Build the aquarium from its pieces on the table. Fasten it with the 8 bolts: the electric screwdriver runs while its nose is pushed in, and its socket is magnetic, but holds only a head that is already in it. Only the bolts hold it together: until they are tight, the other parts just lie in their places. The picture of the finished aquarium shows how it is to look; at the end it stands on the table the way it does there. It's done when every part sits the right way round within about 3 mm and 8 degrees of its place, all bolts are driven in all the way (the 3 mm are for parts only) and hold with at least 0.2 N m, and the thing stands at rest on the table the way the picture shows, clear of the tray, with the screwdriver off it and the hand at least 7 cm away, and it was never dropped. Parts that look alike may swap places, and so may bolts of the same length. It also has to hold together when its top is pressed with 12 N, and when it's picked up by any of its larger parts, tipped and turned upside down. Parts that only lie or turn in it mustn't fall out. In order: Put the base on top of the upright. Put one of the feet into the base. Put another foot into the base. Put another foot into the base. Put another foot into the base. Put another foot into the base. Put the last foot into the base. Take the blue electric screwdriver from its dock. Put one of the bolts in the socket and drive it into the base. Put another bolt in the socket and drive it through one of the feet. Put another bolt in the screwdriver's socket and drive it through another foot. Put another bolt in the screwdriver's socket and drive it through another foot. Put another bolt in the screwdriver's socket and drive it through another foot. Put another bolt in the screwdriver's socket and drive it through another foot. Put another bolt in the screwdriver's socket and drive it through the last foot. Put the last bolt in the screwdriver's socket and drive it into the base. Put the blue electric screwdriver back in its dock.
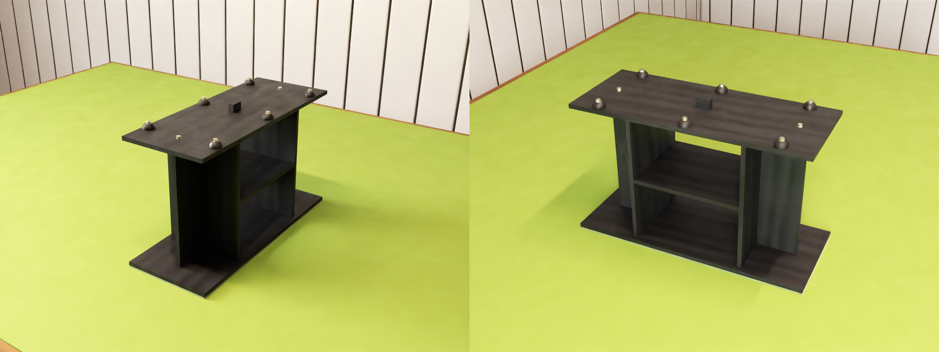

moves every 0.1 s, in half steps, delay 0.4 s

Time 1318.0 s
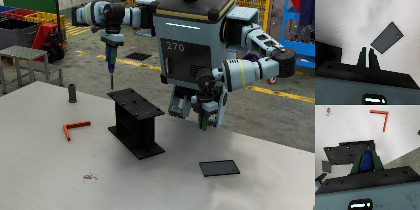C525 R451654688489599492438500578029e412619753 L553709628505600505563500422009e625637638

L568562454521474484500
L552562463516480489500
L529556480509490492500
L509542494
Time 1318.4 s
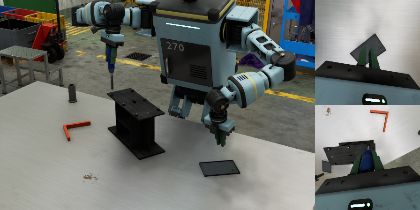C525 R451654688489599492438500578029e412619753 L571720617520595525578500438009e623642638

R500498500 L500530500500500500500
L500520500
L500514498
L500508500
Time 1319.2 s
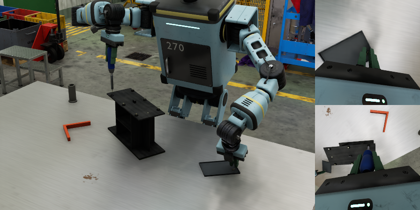C525 R451654688489599492438500578029e412619752 L581737611523590537585500448009e616650638

hold
hold
hold
hold
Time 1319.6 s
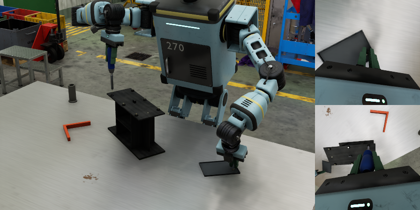C525 R451654688489599492438500578029e412619752 L580737611523590537585500448009e616650638

Re501520494
Re502540487
Re505546485
Re507544484
Re509542482 L500500500
Re505534487
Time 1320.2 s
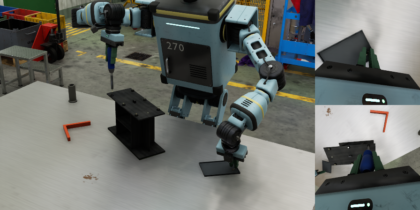C525 R451654688489599492438500578029e412621752 L580737611523590537585500448009e616650638

hold
hold
hold
hold
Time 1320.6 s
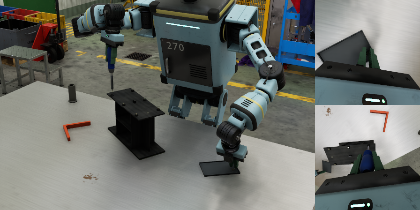C525 R451654688490599492438500578029e413632748 L581738611523590537585500448009e616651638

hold
hold
hold
hold
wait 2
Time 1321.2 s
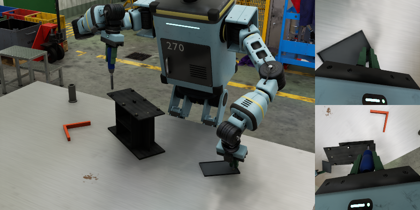C525 R451654688489599492438500578029e413632748 L580737611523590537585500448009e616650638

hold
hold
hold
hold
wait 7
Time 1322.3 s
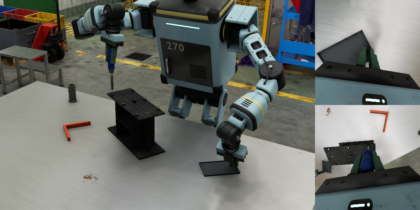C525 R451654688489599492438500578029e413632748 L580737611523590537585500448009e616650638

hold
hold
hold
hold
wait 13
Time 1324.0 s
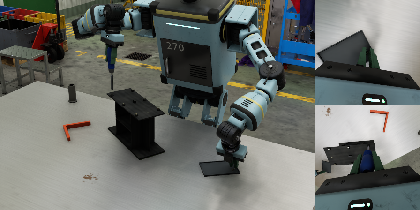C525 R451654688489599492438500578029e413632748 L580737611523590537585500448009e616650638

hold
hold
hold
hold
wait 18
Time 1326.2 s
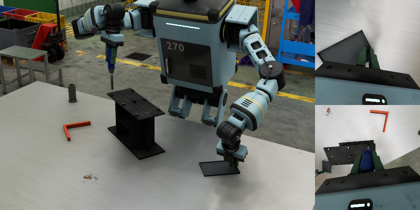C525 R451654688489599492438500578029e413632748 L580737611523590537585500448009e616650638

hold
hold
hold
hold
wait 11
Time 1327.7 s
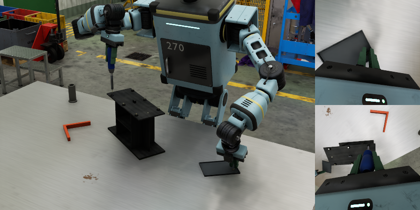C525 R451654688489599492438500578029e413632748 L580737611523590537585500448009e616650638

hold
hold
hold
hold
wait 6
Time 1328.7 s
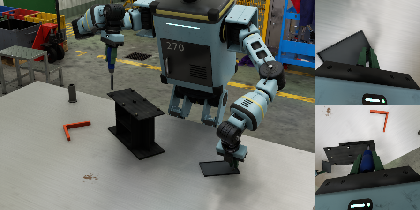C525 R451654688489599492438500578029e413632748 L580737611523590537585500448009e616650638

hold
hold
hold
hold
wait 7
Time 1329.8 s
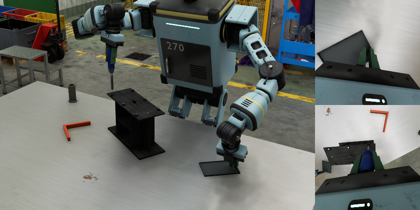C525 R451654688489599492438500578029e413632748 L580737611523590537585500448009e616650638

hold
hold
hold
hold
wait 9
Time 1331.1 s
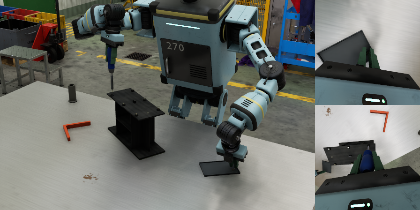C525 R451654688489599492438500578029e413632748 L580737611523590537585500448009e616650638

hold
hold
hold
hold
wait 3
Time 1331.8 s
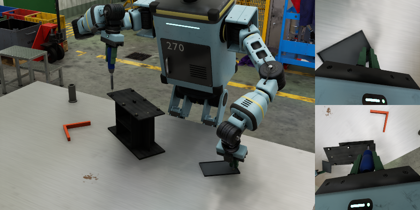C525 R451654688489599492438500578029e413632748 L580737611523590537585500448009e616650638

hold
hold
hold
hold
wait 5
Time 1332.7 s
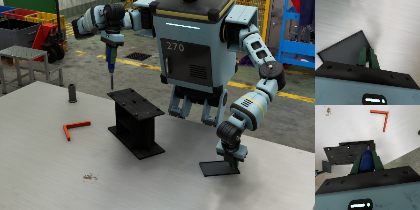C525 R451654688489599492438500578029e413632748 L580737611523590537585500448009e616650638

hold
hold
hold
hold
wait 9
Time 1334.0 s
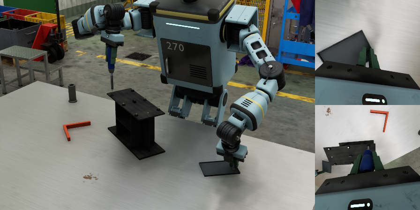C525 R451654688489599492438500578029e413632748 L580737611523590537585500448009e616650638

hold
hold
hold
hold
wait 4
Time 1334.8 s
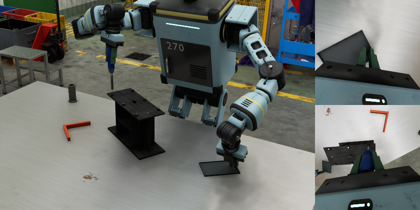C525 R451654688489599492438500578029e413632748 L580737611523590537585500448009e616650638

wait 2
R500500500
R500502500
hold
R500500500
R500500500
R500502500
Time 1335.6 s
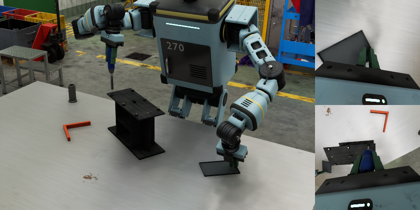C525 R451654688489599492438500578029e413632748 L580737611523590537585500448009e616650638

hold
R498502500
hold
R500502500
hold
